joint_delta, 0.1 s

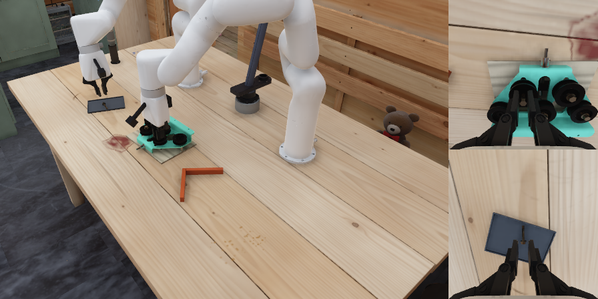R joints 4 2 -15 142 22 40 -113, 451 -372 81, 2 23 -97, 100 -9 0, 16. L joints 29 15 13 126 -5 39 51, 418 15 76, 0 0 -100, 9 -100 0, 13. Camera 890 962 810, -49 -61 -62, -78 62 0

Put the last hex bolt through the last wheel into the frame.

L500503500500499497500487
